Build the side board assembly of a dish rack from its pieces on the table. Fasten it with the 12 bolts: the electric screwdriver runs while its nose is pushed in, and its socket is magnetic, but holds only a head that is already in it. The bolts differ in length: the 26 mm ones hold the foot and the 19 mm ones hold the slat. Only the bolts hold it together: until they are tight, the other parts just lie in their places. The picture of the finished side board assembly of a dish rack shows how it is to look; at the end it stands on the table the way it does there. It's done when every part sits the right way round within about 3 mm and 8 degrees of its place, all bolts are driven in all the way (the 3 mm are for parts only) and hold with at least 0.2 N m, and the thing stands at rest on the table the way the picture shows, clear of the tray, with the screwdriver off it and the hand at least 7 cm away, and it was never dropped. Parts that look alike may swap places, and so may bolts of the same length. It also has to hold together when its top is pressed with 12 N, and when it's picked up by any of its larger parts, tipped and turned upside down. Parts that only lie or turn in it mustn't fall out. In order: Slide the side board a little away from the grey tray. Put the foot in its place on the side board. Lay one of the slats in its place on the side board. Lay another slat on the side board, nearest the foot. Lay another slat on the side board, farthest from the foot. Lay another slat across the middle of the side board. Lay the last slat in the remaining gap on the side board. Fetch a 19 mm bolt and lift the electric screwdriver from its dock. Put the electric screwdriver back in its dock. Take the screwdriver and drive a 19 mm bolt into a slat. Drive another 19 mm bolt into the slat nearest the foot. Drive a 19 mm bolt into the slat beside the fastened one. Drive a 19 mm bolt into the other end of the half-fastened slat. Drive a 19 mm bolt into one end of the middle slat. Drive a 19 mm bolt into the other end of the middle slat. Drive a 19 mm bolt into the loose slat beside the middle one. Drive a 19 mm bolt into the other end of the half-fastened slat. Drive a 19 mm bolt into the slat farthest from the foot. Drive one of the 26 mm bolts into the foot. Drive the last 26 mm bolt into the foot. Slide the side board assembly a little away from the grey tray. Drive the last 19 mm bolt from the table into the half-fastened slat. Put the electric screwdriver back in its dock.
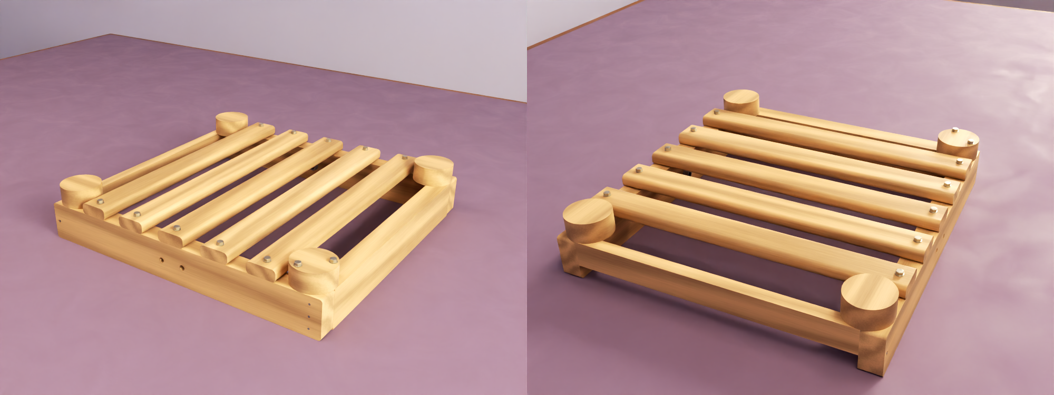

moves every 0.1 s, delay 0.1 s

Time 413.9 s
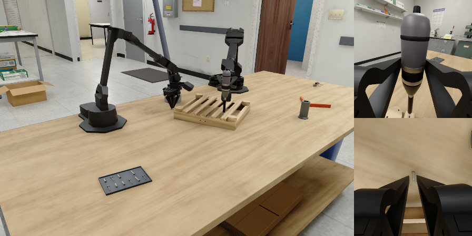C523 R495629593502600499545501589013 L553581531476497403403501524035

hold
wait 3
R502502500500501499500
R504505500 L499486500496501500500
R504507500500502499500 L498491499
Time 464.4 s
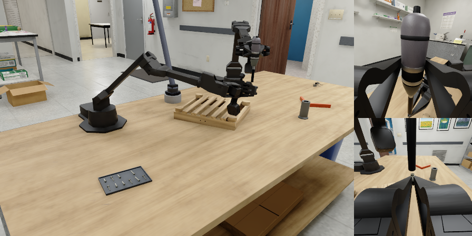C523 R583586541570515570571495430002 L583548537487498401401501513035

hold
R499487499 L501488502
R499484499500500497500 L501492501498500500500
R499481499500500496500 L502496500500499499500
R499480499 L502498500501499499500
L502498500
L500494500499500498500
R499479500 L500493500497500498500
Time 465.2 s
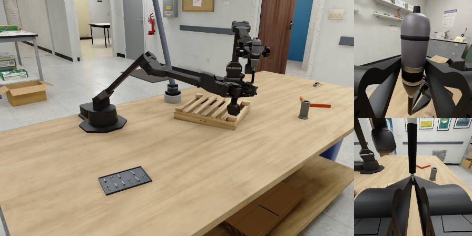C523 R583586541570515570571495430002 L583550537487499401401501513035

L500493500498500500500
L499493500498501503500
L499493500498501501500
L499492500497501499500
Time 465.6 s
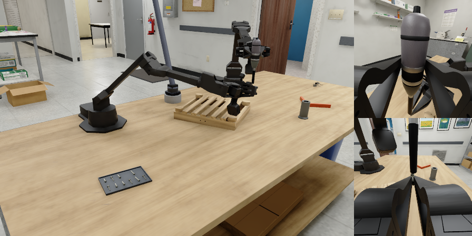C523 R583586541570515570571495430002 L583550537487499401401501513035

L500492500497500500500
R499477500 L501492499498500502500
R498467501500500494500 L501494500499500502500
R497457501500500492500 L500495500499500500500
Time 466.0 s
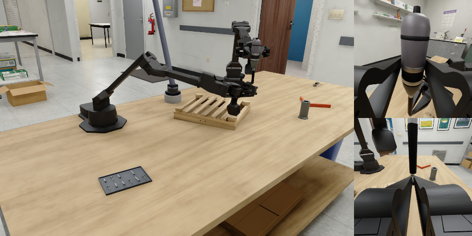C523 R583586541570515570571495430002 L583550537487499401401501513035

R496454501
hold
L500495500
hold
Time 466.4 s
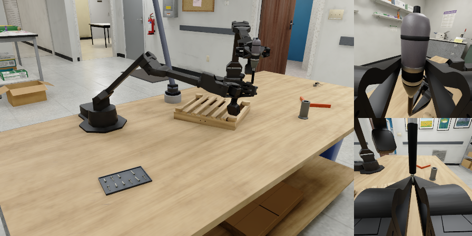C523 R583586541570515570571495430002 L583550537487499401401501513035

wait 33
R497456501 L500491501498500499500
R497459501 L500479503496500500500
R497461501499500493500 L500466506494500500500
L500454509491500502500
R495460500 L500444513488501505500
R493459498 L500439517484502510500
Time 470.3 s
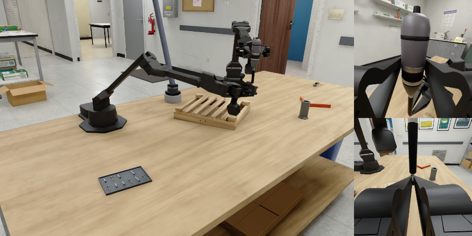C523 R583586540570515570571495430002 L583549537487498401401500513035

R489459495 L501435523479503515500
R484462490500499492500 L506433529473502520500
R480466487504498491500 L513437532471500522500
R478469485510497489500 L520440535471498522500
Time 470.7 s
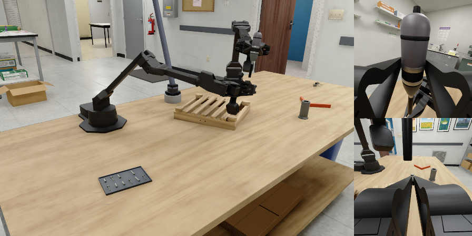C523 R580584538570513571572494430002 L584541540487479403402485516035

R478469484515497485500 L524445535473496520500
R480465483520498480500 L523450533477495516500
R483465481521499477500 L519456528481496511500
R487470482518500480500 L513461523
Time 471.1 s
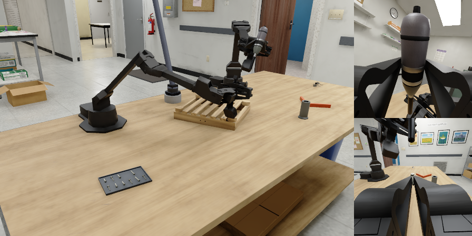C523 R575579534568489573573494432002 L590536546498460409406471515035

R491481484513501486500
R494487489508501491500
hold
hold
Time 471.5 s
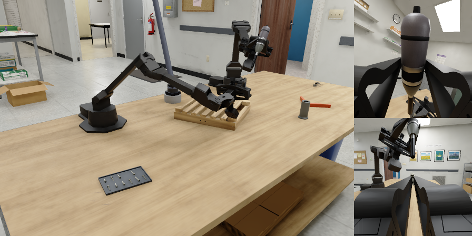C523 R573576530566474570572493430002 L592535547499457410406469515035

hold
hold
hold
hold
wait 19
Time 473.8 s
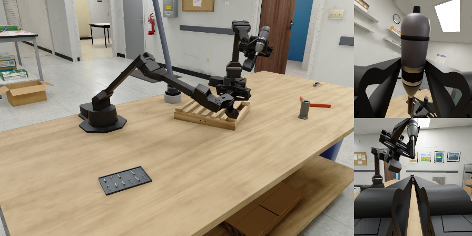C523 R573576530566473570572494430002 L592535547499457410406469515035

R499493499
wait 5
R499491499
R499475501500503495500
R500454504499508491500
R506443505500516490500 L501465512494498499500
R512434507500524490500 L500465508497496497500
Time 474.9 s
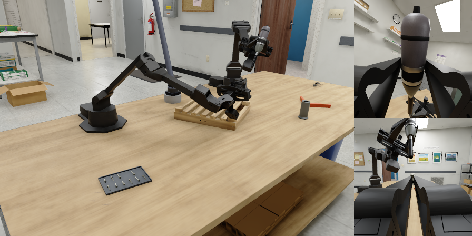C523 R574574530570471565566493426002 L592535547500457410406469515035

R516439507500532494500 L498471500503493492500
R518454506500536500500 L495478492510492487500
R516472508500537507500 L490489486516493483500
R513487512499536514500 L485499483521495481500
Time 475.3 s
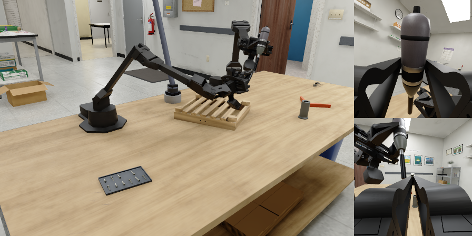C523 R581567531589473536535492407002 L591538543503471404402481503035

R508502518498531520500 L480504485520499482500
R502513524497524524500 L477506490516502485500
R495513525498516523500 L481507495510503491500
R491507523499510518500 L488505499504502495500
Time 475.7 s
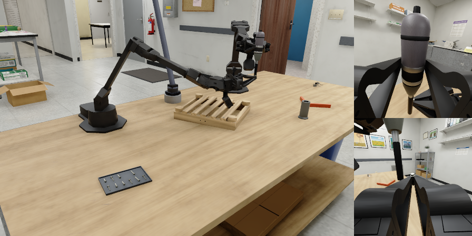C523 R584579536600501508508493401002 L586544538500494400400499500035

R491493517500505510500 L494501500
R493481510 L497498501
L499496502498499500500
hold
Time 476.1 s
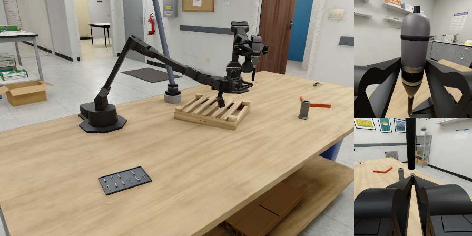C523 R583585541599514504505494400002 L584547538499497400400501501035

R495469501
hold
hold
hold
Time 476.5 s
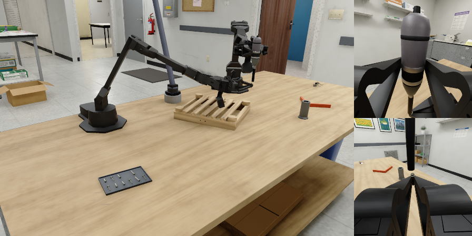C523 R583585541599515504504494400002 L584548538500497400400501500035

hold
hold
hold
hold
hold
hold
L499489502
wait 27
R497468501
hold
hold
hold
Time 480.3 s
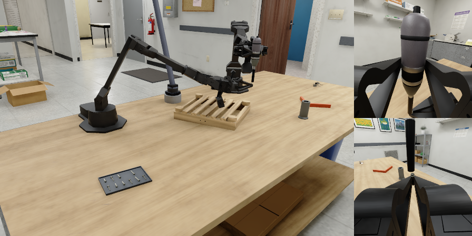C523 R583585541599515504504494400002 L584548538500497400400501500035

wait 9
L500486503
R497468501 L500478505495500500500
R497467502 L500467507494500500500
R498468501 L501454510493500500500
R500469499500499493500 L501440513491501501500
R504465497500496489500 L498423514490503501500
R509459496501493485500 L496409516489504502500
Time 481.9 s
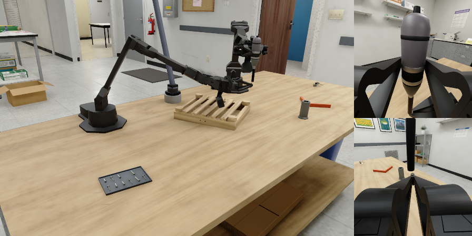C523 R583584541599513505506495400002 L583546537498498400400501502035

R511449496501486480500 L495401517489505502500
R511447499501479478500 L495401518489506501500
R506449504500472481500 L500418517491504501500
R501456508497467486500 L506439517493502500500
